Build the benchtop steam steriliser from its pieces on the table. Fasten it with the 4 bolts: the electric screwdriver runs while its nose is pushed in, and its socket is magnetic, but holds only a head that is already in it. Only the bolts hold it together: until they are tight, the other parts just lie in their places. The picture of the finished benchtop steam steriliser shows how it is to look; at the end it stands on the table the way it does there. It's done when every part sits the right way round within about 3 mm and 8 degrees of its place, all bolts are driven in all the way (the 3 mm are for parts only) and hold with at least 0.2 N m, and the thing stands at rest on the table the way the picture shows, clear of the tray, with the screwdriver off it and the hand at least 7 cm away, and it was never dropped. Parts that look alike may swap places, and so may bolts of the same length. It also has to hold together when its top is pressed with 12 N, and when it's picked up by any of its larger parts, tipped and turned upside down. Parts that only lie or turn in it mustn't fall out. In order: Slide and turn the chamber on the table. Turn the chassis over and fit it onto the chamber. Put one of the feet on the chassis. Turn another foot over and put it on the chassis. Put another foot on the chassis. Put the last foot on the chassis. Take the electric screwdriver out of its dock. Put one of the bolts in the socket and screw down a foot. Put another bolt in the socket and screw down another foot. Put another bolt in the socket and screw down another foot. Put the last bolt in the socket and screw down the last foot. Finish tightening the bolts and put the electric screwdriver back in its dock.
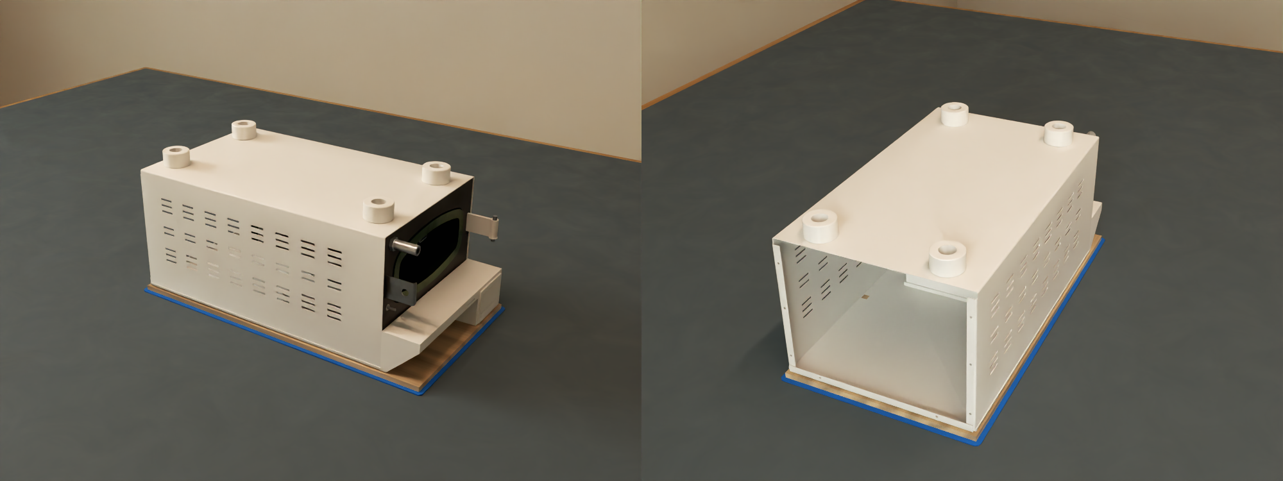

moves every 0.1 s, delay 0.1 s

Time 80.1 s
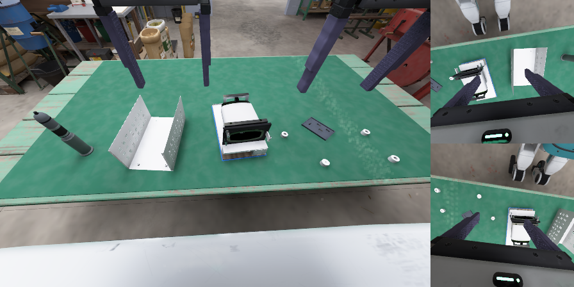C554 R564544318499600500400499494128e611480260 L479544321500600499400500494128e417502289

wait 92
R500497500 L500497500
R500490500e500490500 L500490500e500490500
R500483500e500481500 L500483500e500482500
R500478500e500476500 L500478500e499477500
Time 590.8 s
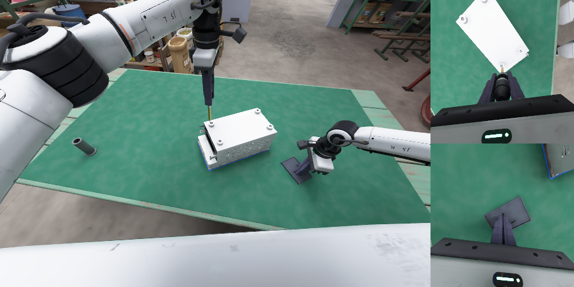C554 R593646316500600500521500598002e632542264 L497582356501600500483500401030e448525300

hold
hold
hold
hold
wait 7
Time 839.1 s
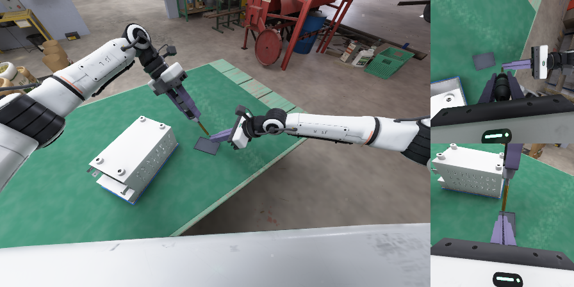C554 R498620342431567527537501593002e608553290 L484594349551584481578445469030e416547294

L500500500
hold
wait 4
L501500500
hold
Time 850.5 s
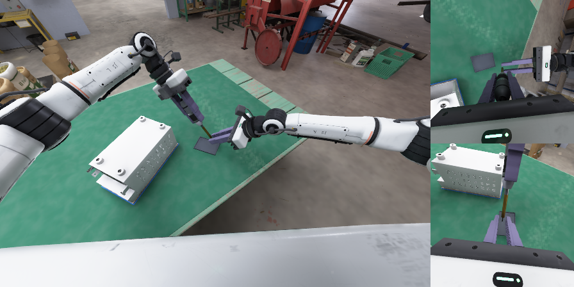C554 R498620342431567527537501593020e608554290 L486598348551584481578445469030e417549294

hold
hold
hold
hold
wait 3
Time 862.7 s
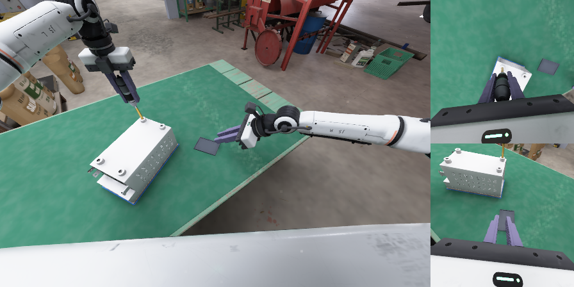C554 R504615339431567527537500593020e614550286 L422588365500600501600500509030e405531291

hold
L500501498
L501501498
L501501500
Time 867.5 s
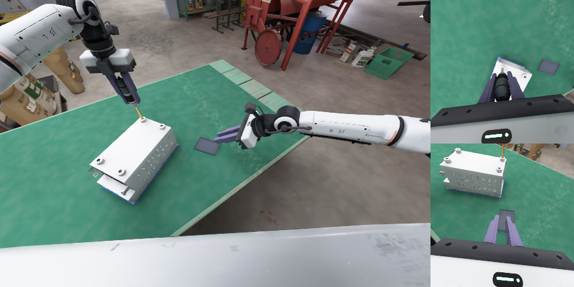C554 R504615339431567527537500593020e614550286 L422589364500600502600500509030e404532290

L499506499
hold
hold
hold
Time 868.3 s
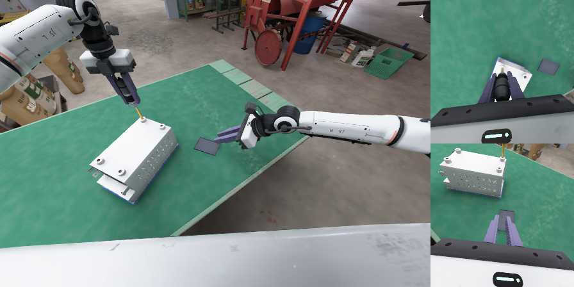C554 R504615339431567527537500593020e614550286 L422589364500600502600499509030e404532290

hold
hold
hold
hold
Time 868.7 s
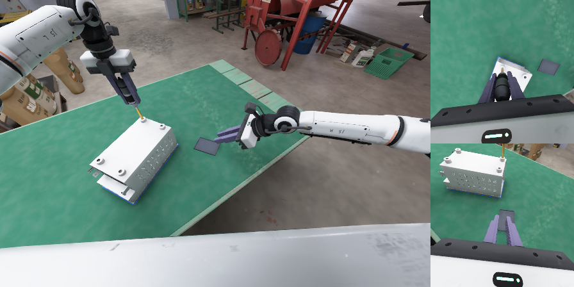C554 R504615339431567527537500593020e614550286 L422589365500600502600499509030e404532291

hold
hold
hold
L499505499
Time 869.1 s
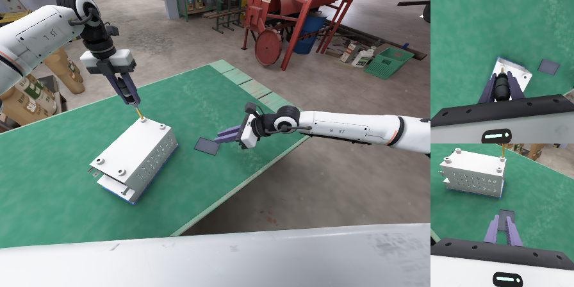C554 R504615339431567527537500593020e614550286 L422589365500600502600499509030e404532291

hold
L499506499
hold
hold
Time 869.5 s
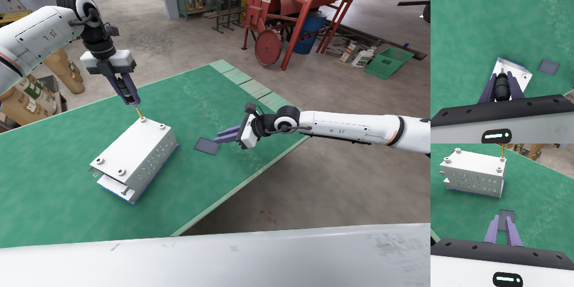C554 R504615339431567527537500593020e614550286 L422590364500600502600499509030e404532290

L499506499
hold
hold
L499506499
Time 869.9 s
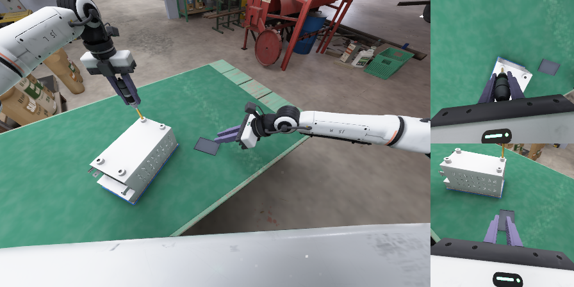C554 R504615339431567527537500593020e614550286 L422590364501600502600499509030e403532290

hold
L499507499
hold
hold
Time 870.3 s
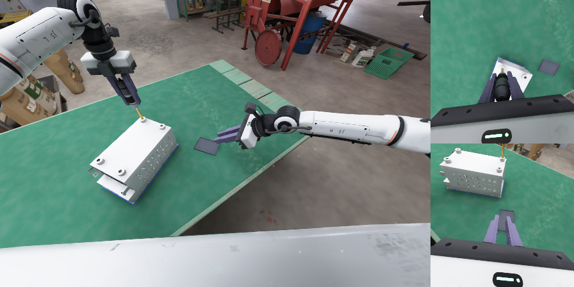C554 R504615339431567527537500593020e614550286 L422590364500600502600499509030e403532290

L499507499
hold
L499507499
hold
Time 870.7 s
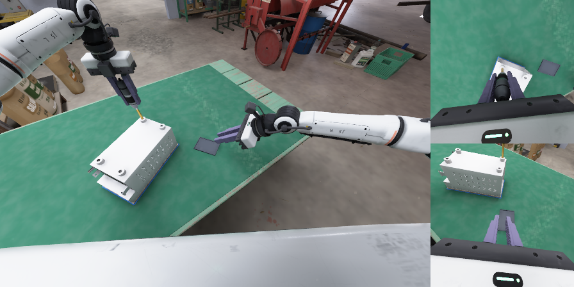C554 R504615339431567528537500593020e614550286 L422590365501600502600499509030e403532290

L499508499
hold
hold
L499507499
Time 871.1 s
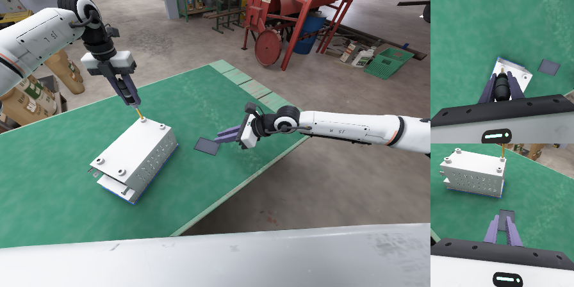C554 R504615340431567528537500593020e614550286 L422590365500600502600499509030e403532290

hold
hold
hold
hold
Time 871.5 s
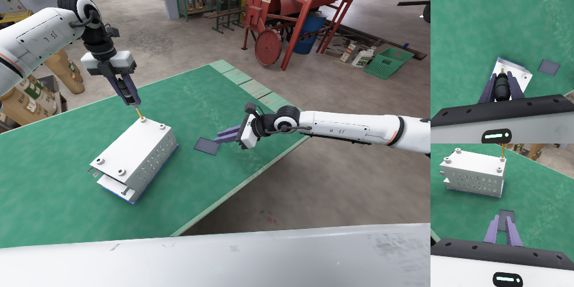C554 R504615339431567527537500593020e614550286 L422590365500600502600499509030e403532290

hold
hold
hold
hold
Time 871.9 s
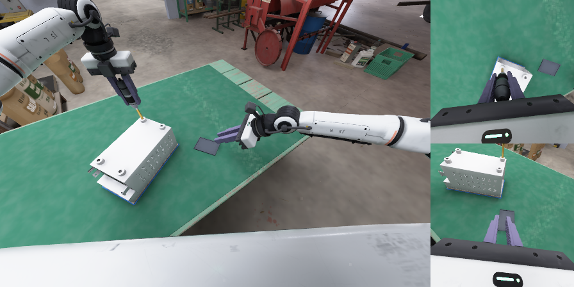C554 R504615339431567528537500593020e614550286 L422590365500600502600499509030e403532290

hold
hold
hold
hold
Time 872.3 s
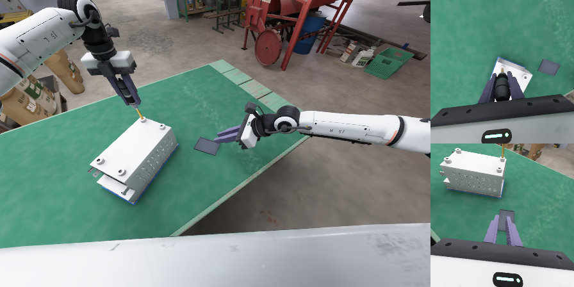C554 R504615339431567528537500593020e614550286 L422590365500600502600499509030e403532290

hold
hold
hold
hold
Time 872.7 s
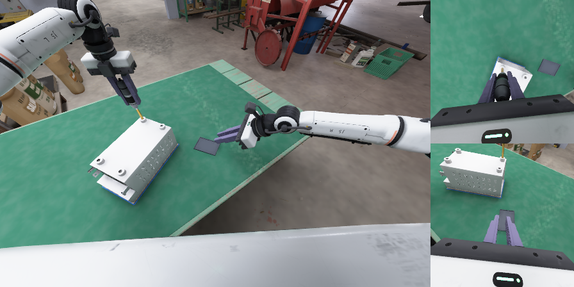C554 R504615339431567528537500593020e614550286 L422590365500600502600499509030e403532290

hold
hold
hold
hold
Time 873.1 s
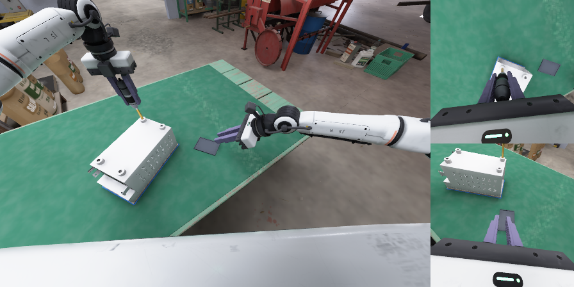C554 R504615339431567528537500593020e614550286 L422590365500600502600499509030e403532290

hold
hold
hold
hold
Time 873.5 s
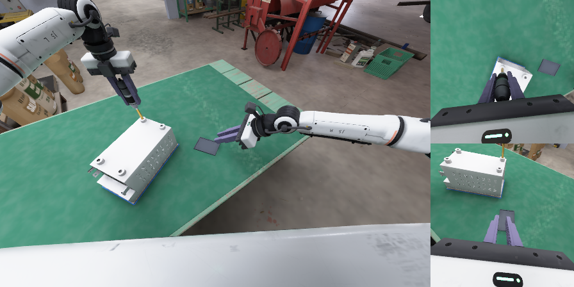C554 R504615339431567528537500593020e614550286 L422590365500600502600499509030e403532290

hold
hold
hold
hold
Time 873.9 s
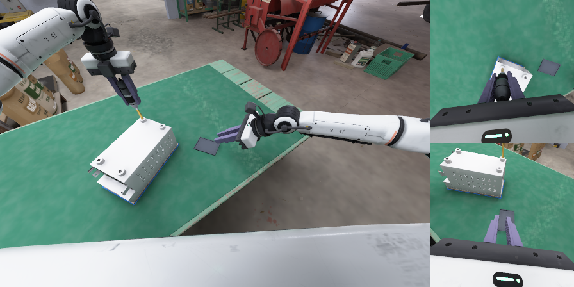C554 R504615339431567528537500593020e614550286 L422590365500600502600499509030e403532290

hold
hold
hold
hold
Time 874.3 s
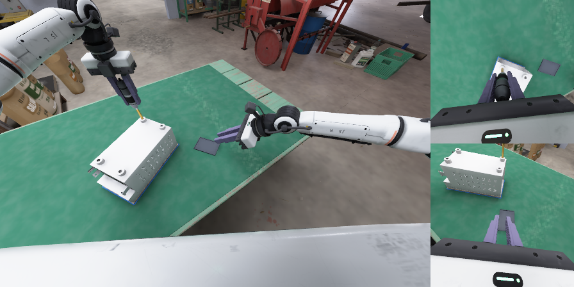C554 R504615339431567528537500593020e614550286 L422590365500600502600499509030e403532290

hold
hold
hold
hold
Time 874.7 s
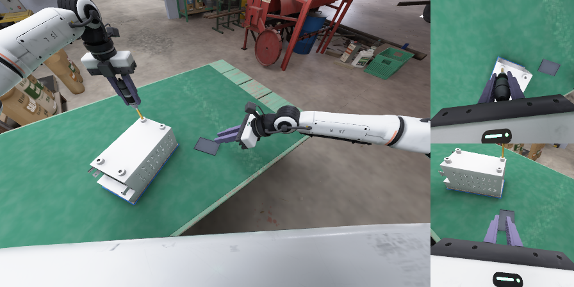C554 R504615339431567528537500593020e614550286 L422590365500600502600499509030e403532290

hold
hold
hold
hold
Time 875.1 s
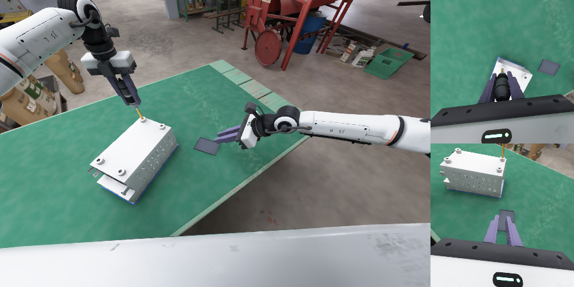C554 R504615339431567528537500593020e614550286 L422590365500600502600499509030e403532290

hold
hold
hold
hold
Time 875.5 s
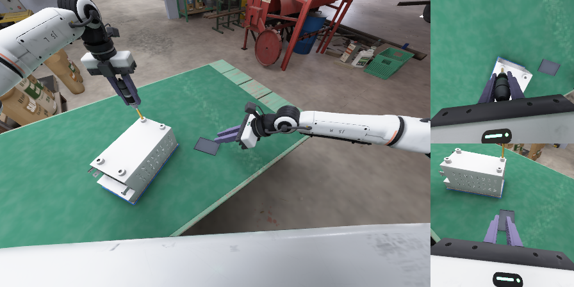C554 R504615339431567528537500593020e614550286 L422590365500600502600499509030e403532290

hold
hold
hold
hold
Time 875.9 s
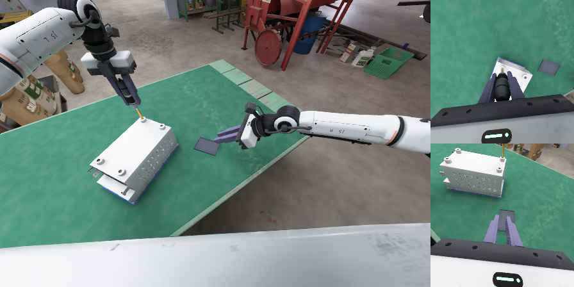C554 R504615339431567528537500593020e614550286 L422590365500600502600499509030e403532290

hold
hold
hold
hold
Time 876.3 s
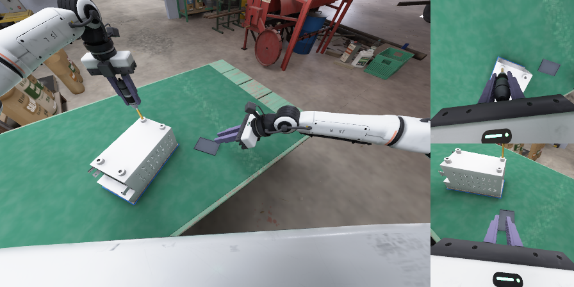C554 R504615339431567528537500593020e614550286 L422590365500600502600499509030e403532290

hold
hold
hold
hold
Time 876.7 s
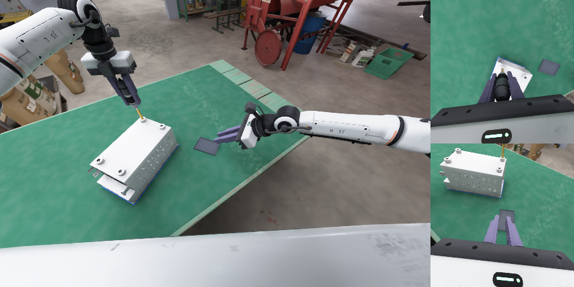C554 R504615339431567528537500593020e614550286 L422590365500600502600499509030e403532290

hold
hold
hold
hold
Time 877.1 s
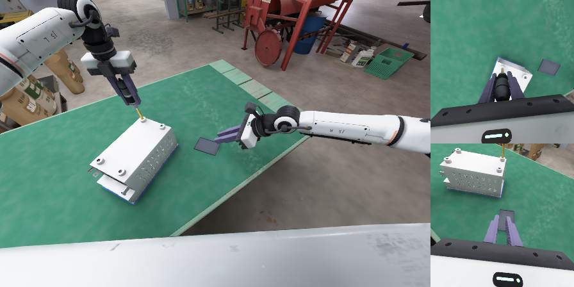C554 R504615339431567528537500593020e614550286 L422590365500600502600499509030e403532290

hold
hold
hold
hold
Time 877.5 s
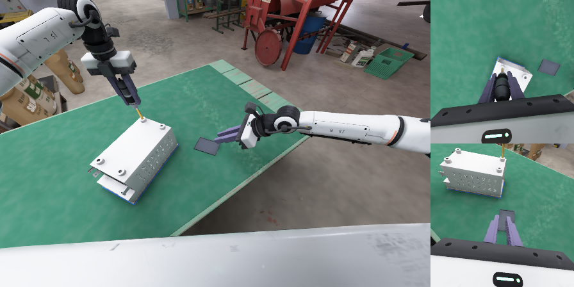C554 R504615339431567528537500593020e614550286 L422590365500600502600499509030e403532290

hold
hold
hold
hold
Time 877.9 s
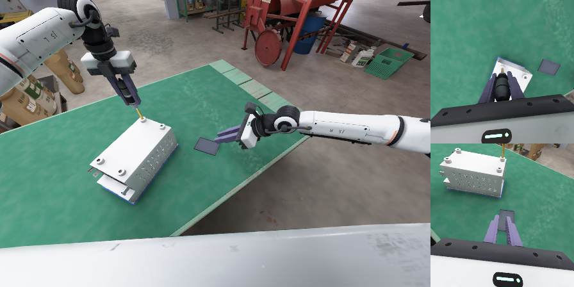C554 R504615339431567528537500593020e614550286 L422590365500600502600499509030e403532290

hold
hold
hold
R500500501
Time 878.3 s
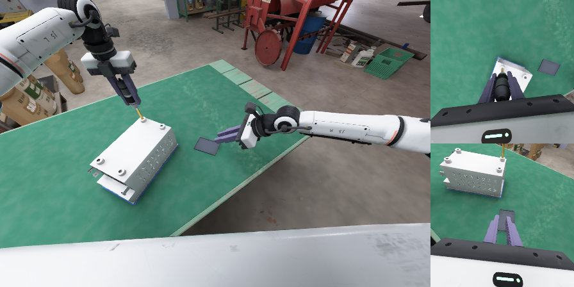C554 R504615339431567528537500593020e614550286 L422590365500600502600499509030e403532290

R506496501 L499505499
R515491502 L498502500
R523485503 L499500499
R529481503 L499498499
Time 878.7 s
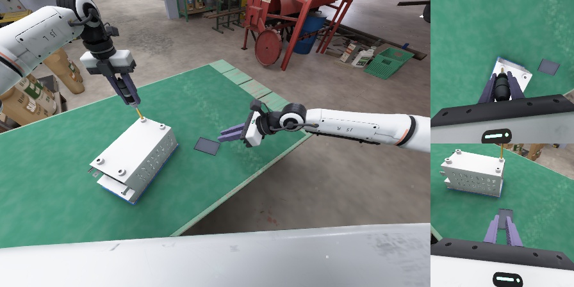C554 R510611340431567528538500593020e618547283 L422589364501600502600499509030e404532290

R526483502 L499494499
R520488501 L499489499
R511492500 L504483497499501501500
R504497499 L512483494500502501500
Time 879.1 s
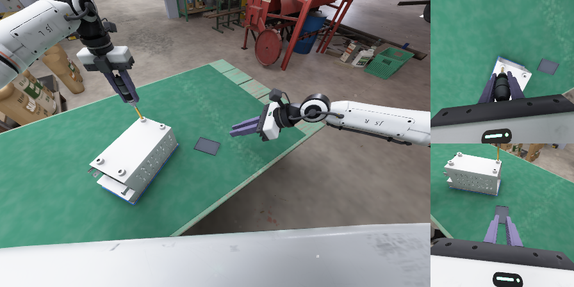C554 R519605341431567528537500593020e624544277 L423585364500600501600500508030e404530290

L524486490500504500500
L534488486499506500500
L541488483499508500500
L544489481499508500500
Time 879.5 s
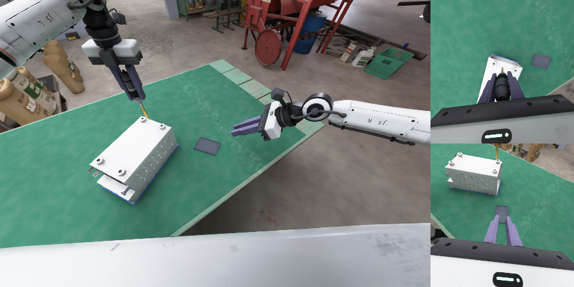C554 R519605341431567527537501593020e624544277 L437580358499600501600501500030e405528290

L543489481499508499500
L541489482499508499500
L532491485499506500500e508492503
L523494488499504500500
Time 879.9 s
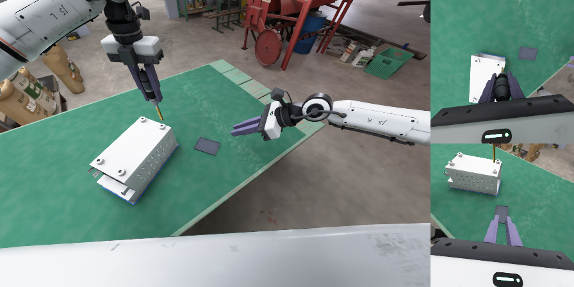C554 R519605341431567527537501593020e624545277 L454576350499600500599501488030e408526292

L512496493
hold
hold
hold
